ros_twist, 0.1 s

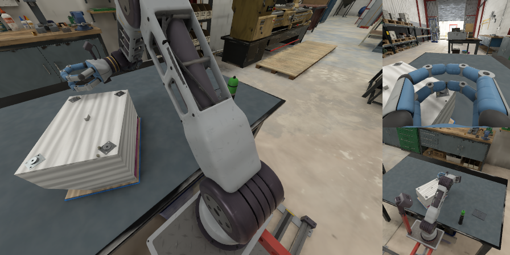R 905 190 218, -15 99 -8, 99 16 3, 0, tips 18 -7 130, 18 6 129, -18 9 130, -18 -9 130. Base. Camera 311 138 431, 53 -45 -72, -65 -76 0

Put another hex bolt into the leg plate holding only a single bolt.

twist: {linear: {x: 0.007, y: -0.028, z: -0.041}, angular: {x: -0.06, y: 0.00, z: 0.00}}
gripper: {position: 0.000}
thumb: {thumb_x: 0.000, thumb_y: 0.000, thumb_z: 0.000}
index: {index_x: 0.000, index_y: 0.000, index_z: 0.000}
middle: {middle_x: 0.000, middle_y: 0.000, middle_z: 0.000}
ring: {ring_x: 0.000, ring_y: 0.000, ring_z: 0.000}
cmd_vel: {linear: {x: 0.000, y: 0.000}, angular: {z: 0.00}}
